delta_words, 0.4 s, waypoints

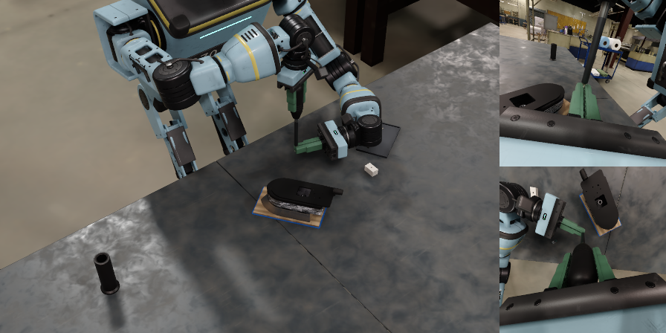R 76 1112 1405, 1 100 -1, -57 0 -82, 35. L 83 1274 1407, -96 3 -27, -27 0 96, 2. Base. Camera 2164, -3 69 72, 100 4 0

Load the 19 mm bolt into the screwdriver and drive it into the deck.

R down 8 close 35 L right 0 close 1 B500500500
